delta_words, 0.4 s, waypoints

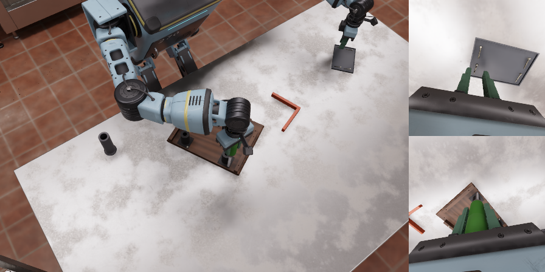R 101 1024 520, 0 100 -1, -81 0 -58, 33. L 631 1163 1121, -1 100 0, -28 0 -96, 26. Base. Camera 1961, 1 88 48, 100 -1 0

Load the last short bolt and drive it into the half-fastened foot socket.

R left 1 down 1 away 1 ccw 1 close 33 L right 0 tipaway 0 B500500500
